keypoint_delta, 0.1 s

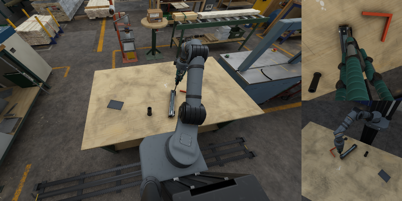R 256 664 690, 1 100 1, 88 -1 48, 31. Base. Camera 885, 0 83 56, 100 0 0

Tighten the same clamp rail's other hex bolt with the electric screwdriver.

R500504500527499515473500485
